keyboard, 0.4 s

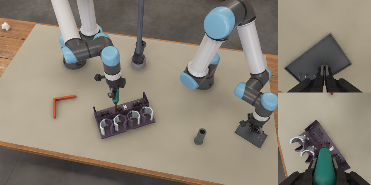R -115 1043 752, 0 100 1, 27 -1 96, 36. L 615 1222 646, 8 100 2, -25 0 97, 2. Camera 2011, 0 81 59, 100 0 0

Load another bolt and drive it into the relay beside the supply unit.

R> x10 L> x2
